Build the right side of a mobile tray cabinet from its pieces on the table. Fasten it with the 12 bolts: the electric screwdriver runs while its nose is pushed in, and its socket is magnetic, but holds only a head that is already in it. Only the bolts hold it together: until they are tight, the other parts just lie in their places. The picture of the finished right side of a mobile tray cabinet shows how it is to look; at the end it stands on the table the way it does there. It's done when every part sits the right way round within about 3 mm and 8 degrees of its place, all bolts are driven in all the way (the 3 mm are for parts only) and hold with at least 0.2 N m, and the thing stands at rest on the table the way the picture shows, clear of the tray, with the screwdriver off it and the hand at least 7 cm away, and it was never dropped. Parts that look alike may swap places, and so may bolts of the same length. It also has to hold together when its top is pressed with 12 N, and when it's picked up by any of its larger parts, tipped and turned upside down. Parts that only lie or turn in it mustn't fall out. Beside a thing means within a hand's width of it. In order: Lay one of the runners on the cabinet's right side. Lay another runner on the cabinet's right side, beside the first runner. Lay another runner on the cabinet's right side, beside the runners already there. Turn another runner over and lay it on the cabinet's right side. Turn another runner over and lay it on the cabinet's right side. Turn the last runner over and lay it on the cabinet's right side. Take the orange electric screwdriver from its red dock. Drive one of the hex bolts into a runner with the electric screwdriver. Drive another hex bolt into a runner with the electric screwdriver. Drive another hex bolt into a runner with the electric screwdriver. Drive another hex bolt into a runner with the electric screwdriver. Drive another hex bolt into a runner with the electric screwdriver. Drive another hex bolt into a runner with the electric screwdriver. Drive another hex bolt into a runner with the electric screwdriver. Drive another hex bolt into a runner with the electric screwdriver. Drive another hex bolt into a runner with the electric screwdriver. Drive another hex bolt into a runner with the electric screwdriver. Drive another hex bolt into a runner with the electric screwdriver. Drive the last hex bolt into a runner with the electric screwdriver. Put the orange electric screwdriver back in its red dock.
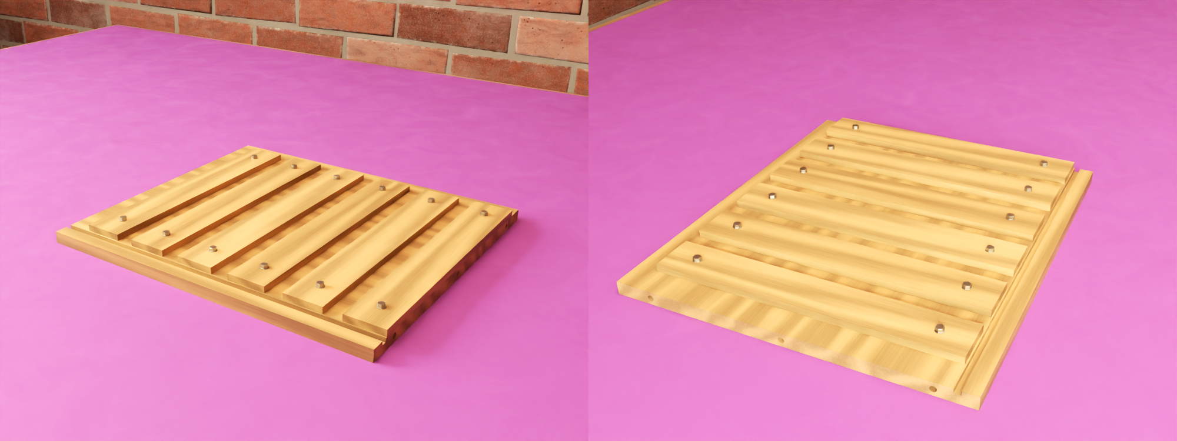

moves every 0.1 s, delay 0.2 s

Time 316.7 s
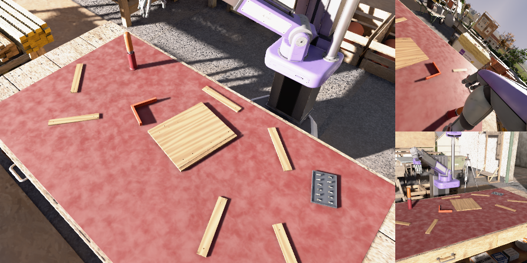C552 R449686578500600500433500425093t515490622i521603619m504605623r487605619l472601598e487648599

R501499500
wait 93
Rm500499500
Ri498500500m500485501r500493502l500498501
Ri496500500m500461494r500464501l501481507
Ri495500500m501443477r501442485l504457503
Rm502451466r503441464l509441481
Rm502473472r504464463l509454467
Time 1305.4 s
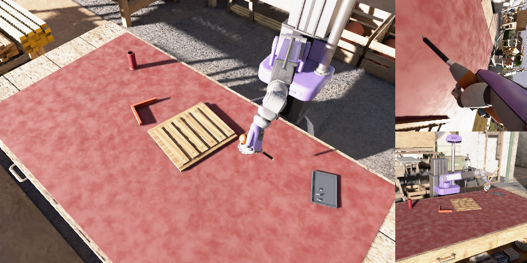C552 R534741421430570515512532406000t537565602i519531574m505529574r492526568l480527568e569701462

R449485512500495511500
R449486512500495512500
R448488512501495512500m501500498
R448491512502496513500
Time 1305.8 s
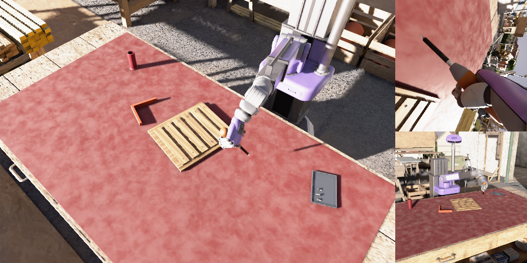C552 R515737425421560511513534407000t536566601i519531574m505529574r492526568l480527568e559701466

R450493512502497513500
R455496512502497512500
R461500512502497511500
R473504509501498507500t498503499
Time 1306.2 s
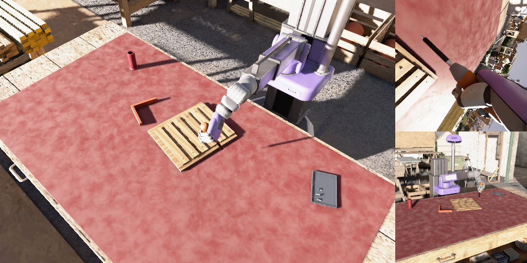C552 R492733429410544507512539409000t536566601i519531574m506529574r492526568l480527568e543703471

R485506506501499504500
R494505503
R498501501
Rm500501497
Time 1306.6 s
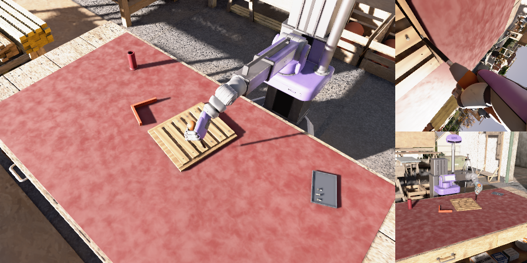C552 R482734432406535506510542410000t536565602i519531574m506529574r492526568l480527568e538708473

hold
hold
hold
hold
Rm499500498
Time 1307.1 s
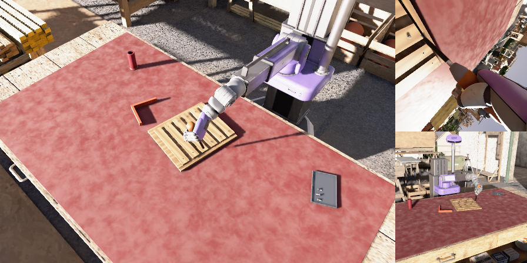C552 R481735432406534506510542410000t536565602i519531574m506529574r492526568l480527568e538708473

hold
hold
hold
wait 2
Rm501499498
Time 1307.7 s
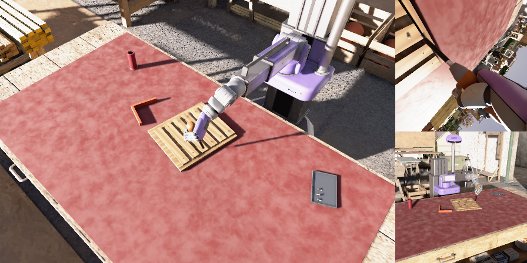C552 R481735431406534506510542410000t536565602i519531574m505529574r492526568l480527568e538708473

Rt499504498
hold
Ri500500491
hold
R498499501
R495500501
R489500500
R484500500
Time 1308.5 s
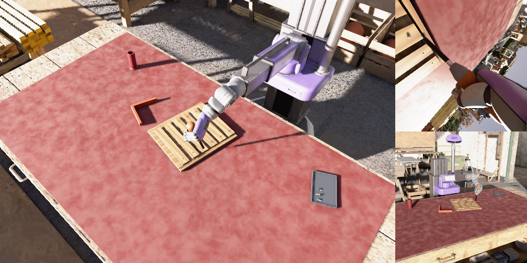C552 R481735431406534506510542410000t537565602i519531573m506529574r492526568l480527568e538708472

R481501499
R482501500i501500491
R485501500
R490500501
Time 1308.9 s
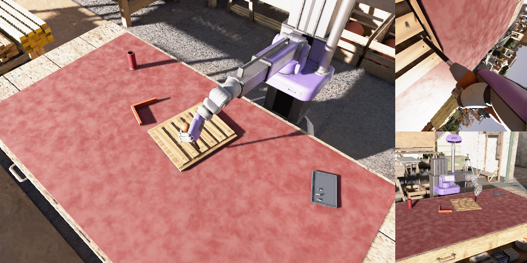C552 R475736431406534506510542410000t537565602i519531573m506529574r492526568l480527568e531709471

R494500501t498504498l502500485
R497500501m499500498
R498500500
R499500499
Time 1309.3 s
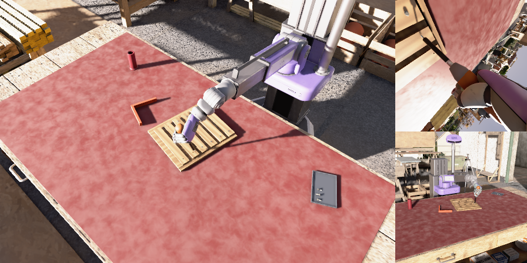C552 R471736431406534506510542410000t536565602i519531573m506529574r492526568l480527568e529709471

R499500499l503500485
hold
R500499500499500500500
Rt497504498m501500497
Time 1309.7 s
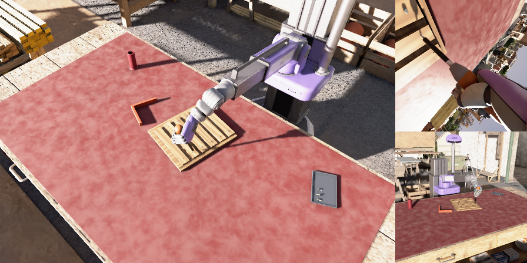C552 R470737430406535506510542410000t536565602i519531573m505529574r492526568l480527568e528709470

R501499501
hold
hold
Rm500500498
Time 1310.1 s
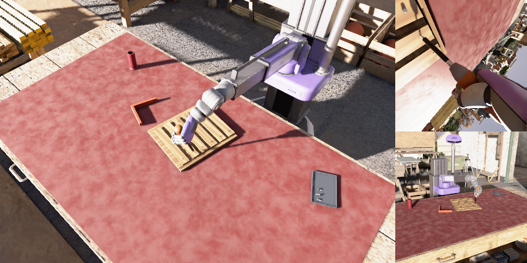C552 R470737430406535505510542410000t536565602i519531573m506529574r492526568l480527568e528709470

hold
hold
hold
R500499500
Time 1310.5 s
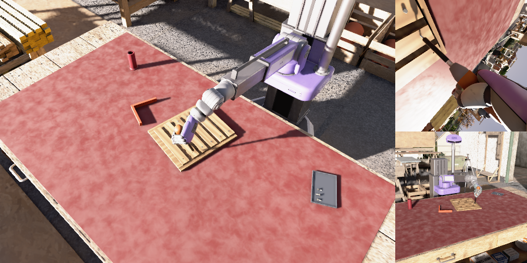C552 R470737430406535505510542410000t536565602i519531573m506529574r492526568l480527568e528709470

Ri502500491
R499498499
hold
R499498500
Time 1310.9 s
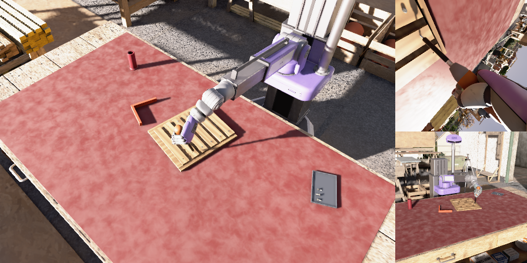C552 R470737430406535505510542410000t536565602i519531573m506529574r492526568l480527568e528709470

R499498501
R499498500
Ri501500491
R503495503497500503500t498503498
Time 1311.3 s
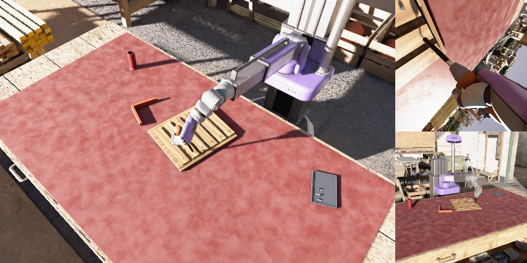C552 R470737429406535505510542410000t536565602i519531574m506529574r492526568l480527568e527710470

R507493507495500506500
R512492511492500509500
R515492513491500510500
R516493515490500511500
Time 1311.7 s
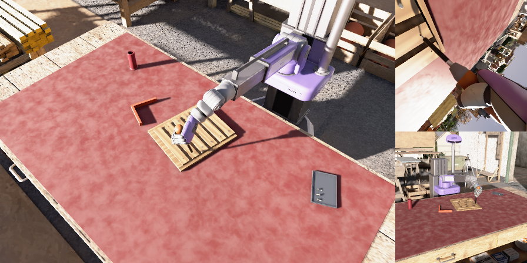C552 R470736430405531504508539408000t536565602i519532574m506529574r492526568l480527568e530711471

R515495514490500511500
R512498512493500508500
R509500508495500505500
R505501505t499504498l502500485
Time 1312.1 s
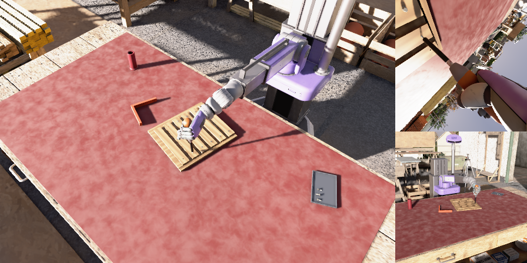C552 R477733435401515501503526403000t536565602i519531574m506529574r492526568l480527568e540719481

R502501503
R502500501
R502500500
hold
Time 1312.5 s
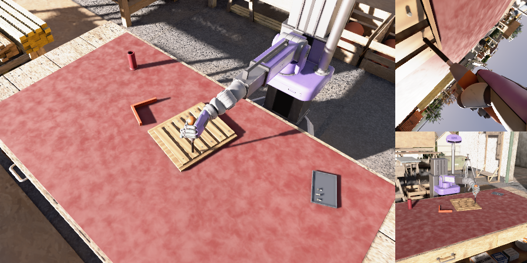C552 R478734437401512500503523403000t536565602i519531574m506529574r492526568l480527568e542721483

hold
R499499502l503500485
R498499504
hold
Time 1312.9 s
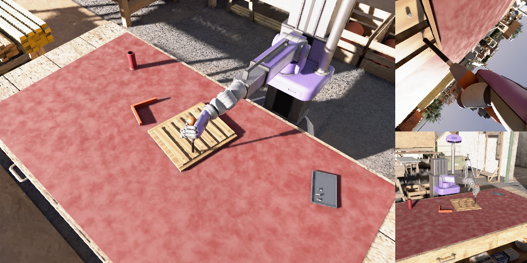C552 R478734436401512500503523403000t537565602i519531574m506529574r492526568l480527568e542721483

hold
R502498501t498503498i500500491
R504498500m499500498
hold
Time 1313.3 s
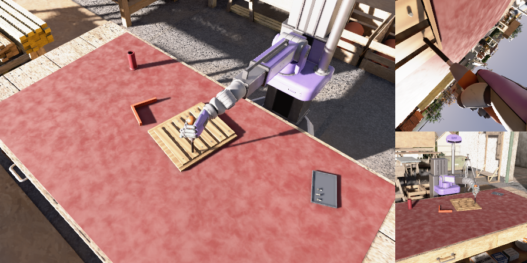C552 R478734437401512500502523403000t536565602i519532574m506529574r492526568l480527568e542721483

R502499501
R500499500i501500491
R498499499
Rt498503499m501500498
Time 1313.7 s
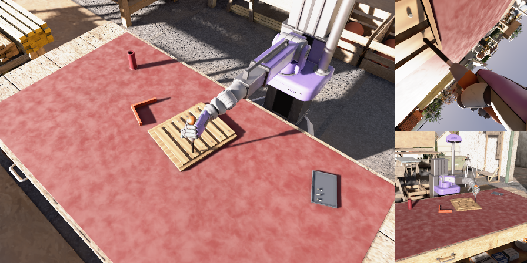C552 R479734437401511500502523403000t536566601i519532574m505529574r492526568l480527568e542721483

hold
R501499502
hold
R501499502
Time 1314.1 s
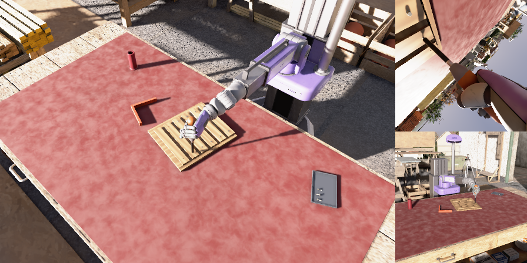C552 R478734436401512500503523403000t536565602i519532574m506529574r492526568l480527568e542721483

hold
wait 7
R501501501
R500502501
Ri502500491
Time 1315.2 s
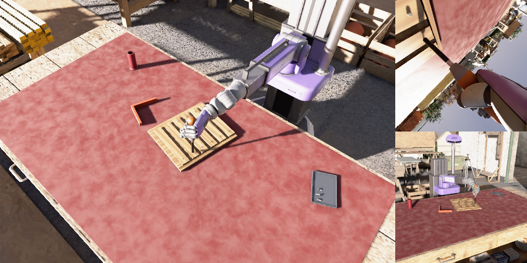C552 R478734437401512500502523403000t536565602i519532574m506529574r492526568l480527568e542721483

R500502501
R500502501
hold
hold
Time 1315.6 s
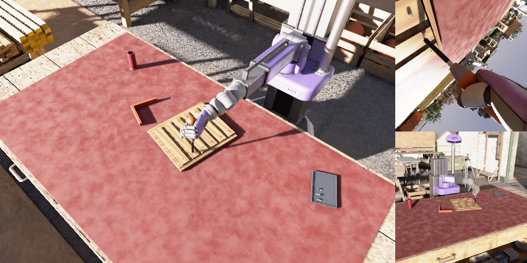C552 R478734437401512500503523403000t536565602i519532574m506529574r492526568l480527568e541721483

R500501501m500500497
hold
hold
Rt497504498i501499491
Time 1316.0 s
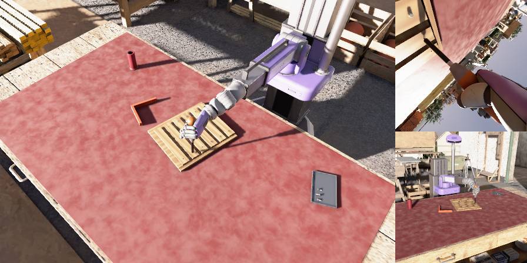C552 R478735437401512500503523403000t536565602i519532574m506529574r492526568l480527568e541721483

hold
R500501501
hold
hold
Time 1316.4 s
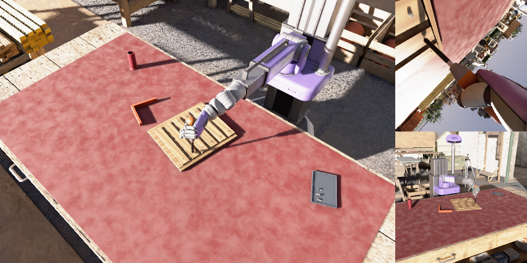C552 R478735437401512500503523403000t536565602i519531574m506529574r492526568l480527568e541721483

R501501501
Rm500499498
Rt498504497
hold
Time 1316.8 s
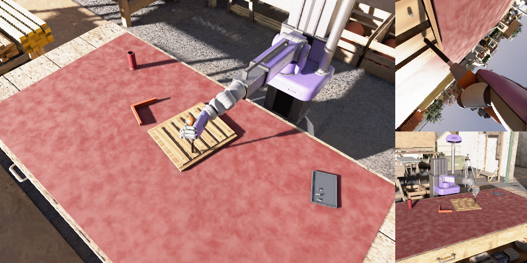C552 R478735437401513500503523403000t536565602i519531574m506529574r492526568l480527568e541722483

Ri500500490
hold
Rt498503498
R500501501
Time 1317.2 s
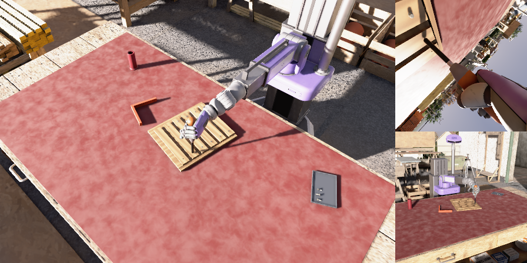C552 R478735437401512500503523403000t536566601i519532574m505528574r492526568l480527568e541722483

R500502501m500500497
Ri501499490
Rt499502499
hold
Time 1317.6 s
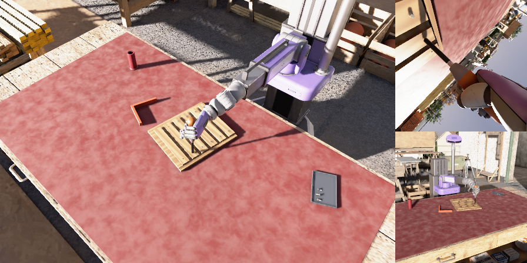C552 R478735437401513500503523403000t535566601i519532573m505529574r492526568l480527568e541722483

Rl503501485
hold
R501502501t498502500
Ri502499491m500500498
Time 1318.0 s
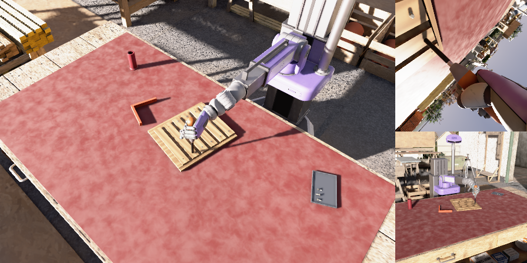C552 R478735437401513500503523403000t536566601i519531573m505529574r492526568l480527568e541722483

R501501501
hold
R500501501
hold
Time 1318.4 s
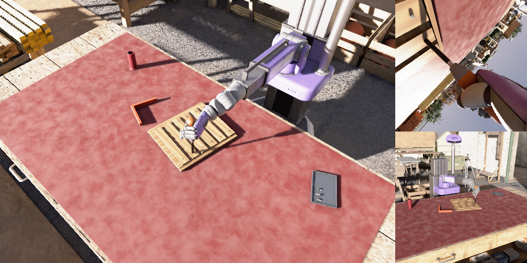C552 R478735437401512500503523403000t536565602i519531574m505529574r492526568l480527568e541722483

hold
Rt498503498
hold
R501501501i501500490
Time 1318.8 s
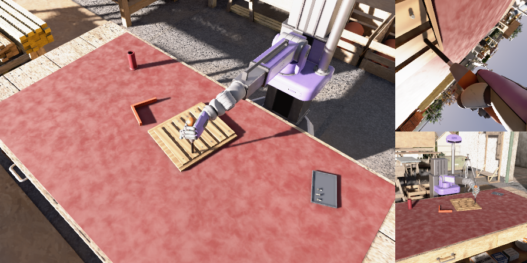C552 R478735437401513500503523403000t536565602i519531574m505529574r492526568l480527568e541722483

Rl502500485
R500502501
R500501501
hold
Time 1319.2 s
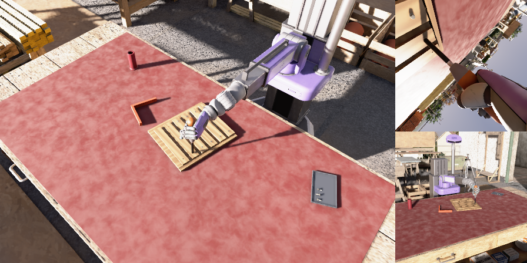C552 R478736437401512500503523403000t536565602i519531574m505529574r492526568l480527568e541722483

Rt499504498
hold
hold
Rm501500497
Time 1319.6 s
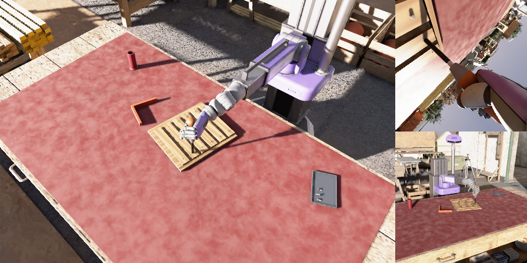C552 R478736437401513500503523403000t536565602i519531573m505529574r492526568l480527568e541722483

Rl503501485
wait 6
Rm500500497
hold
hold
Rm499500498
hold
Rt498503499
Rr501502483
hold
Ri500500491
Rm501500497
hold
Rt498504498
hold
Ri501499491
Rr500503484
hold
hold
Rt497504497
hold
hold
hold
hold
Rt498503499m500499498
Ri502499491
hold
hold
hold
Rt498503498r499502484
hold
hold
hold
Rm499500497
Rt499503499i501500490r500503484l502500486
hold
Rm500500497
hold
R501501501501500501500m501500497r501503484
R502499499502500501500
R504497496504500502500l503501485
R507497489509500505500
R510499483514500507500
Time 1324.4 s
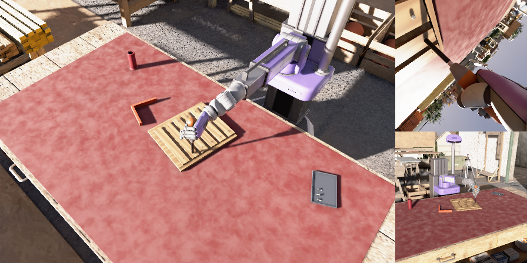C552 R478735436401512501502524403000t536565602i519531574m506529574r492526568l480527568e542722482

R512500479517500508500t498504498
R512501478518500508500
R512502479518500508500
R511503481517500507500r500502484
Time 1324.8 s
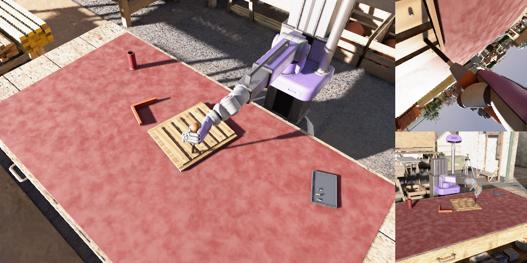C552 R482734430400502502499542409000t536565602i519531573m506529574r492526568l480527568e546722472

R509502486513500505500
R506500490509500504500t498503497m500500498
R504496494506500502500i500499490
R503491497t498503498
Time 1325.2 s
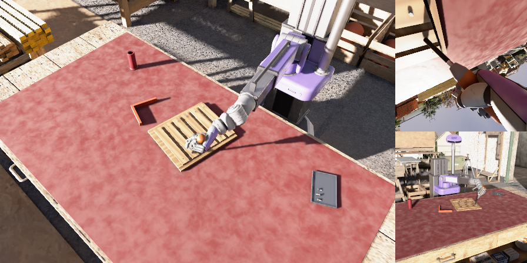C552 R485735422400492501494559419000t536565602i519532574m506529574r492526568l480527568e549723464

R505488498502501499500r499502484
R510487497500501498500
R523485492499501496500
R535485489498502494500
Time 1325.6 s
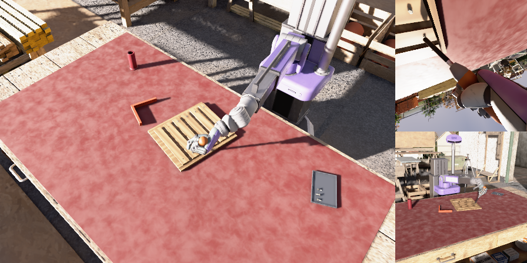C552 R486733421400490501493562422000t536566601i519531573m506529574r492526568l480527568e550721462

R546488486497503493500
R551491485497503493500i501500491
R555494484497503492500t498503499
R556496483497504492500
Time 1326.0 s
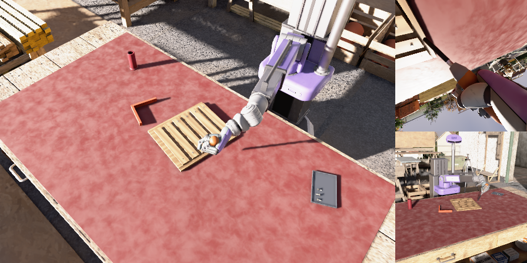C552 R502728416400497504495560420000t536565601i519531573m506529574r491526568l480527568e565713456

R555496483496504493500r500503484
R554496483496504493500
R554497483497504493500
R555498483497505494500
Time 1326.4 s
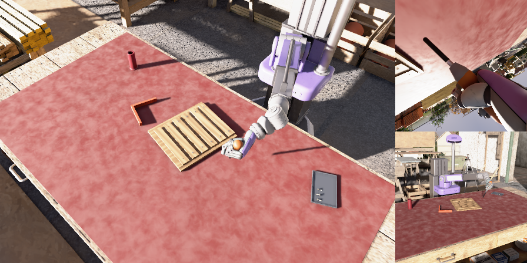C552 R521728410400506508497558418000t536565602i519531573m506529574r491526568l480527568e578710451

R555500483497505494500
R555501484497505494500
R554501485497505494500
R555502486497505495500
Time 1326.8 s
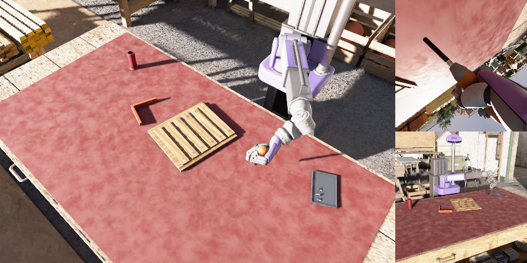C552 R546728403402515514496554416000t536565602i519531573m506529574r492526568l480527568e600707441

R556503487497505495500
R557505488497505495500
R557505488497505495500
R557506487497505496500i501499491
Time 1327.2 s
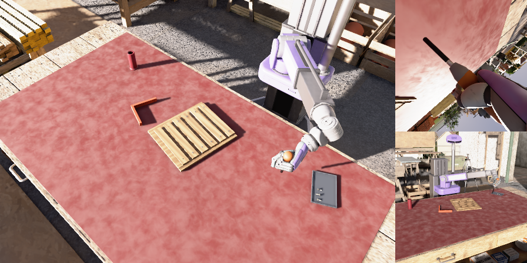C552 R568730397404521519494551414000t536565602i519531573m506529574r492526568l480527568e619707434

R558506487497505496500
R556506488497505496500
R551507491497504497500
R544509494498504497500
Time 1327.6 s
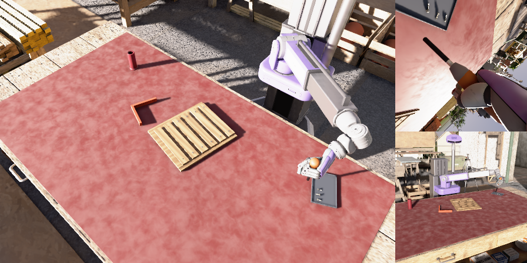C552 R591733392407527525490548413000t536565602i519531573m506529574r492526568l480527568e638708427

R531511497498503497500
R518511498499502498500l502500485
R507507500
hold
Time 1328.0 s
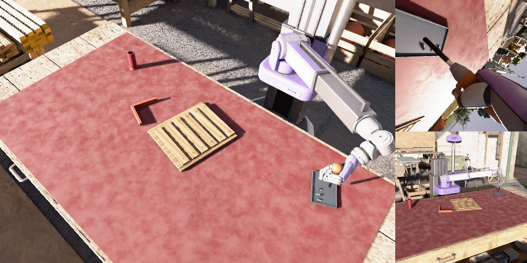C552 R606737390409530528488546412000t536565602i519531573m506529574r492526568l480527568e648710424

hold
hold
hold
hold
Rl503501485
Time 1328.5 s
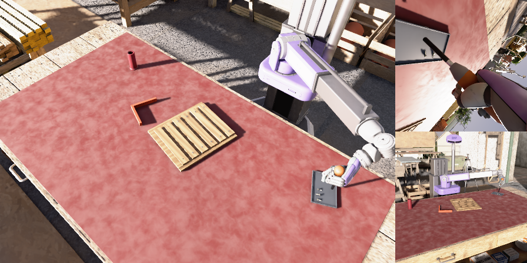C552 R607739390409530529487546412000t536565602i519531573m506529574r492526568l480527568e650712424

hold
hold
hold
hold
Ri501500492
hold
Rl502500485
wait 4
Rm499500497
hold
R500497501499500500500
R499496502498500501500
R500495503498500504500m500500498
R500493505497500507500
R502492507495500510500m501500498
R502491509494500512500l503500485
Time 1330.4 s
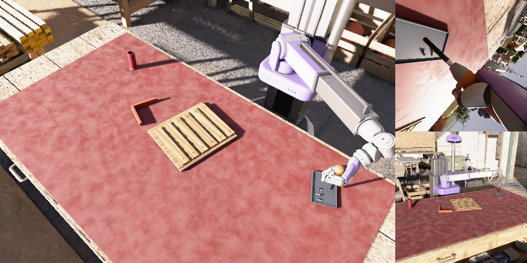C552 R607738390408527528486543411000t536565602i519532574m505529574r492526568l480527568e651713425

R504492511494499514500
R504492512494499515500
R504493512494500515500
R503494509494500513500
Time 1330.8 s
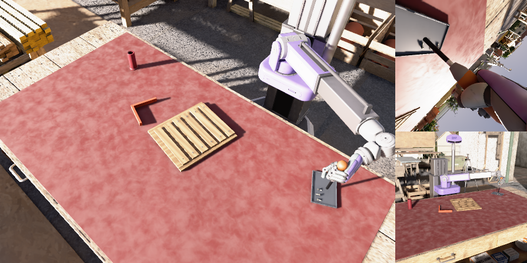C552 R608735393405515526480535408000t536565602i519532574m506529574r492526568l480527568e654717429

R502498506496500509500
R500500503
R498501501i501499492
R497501500
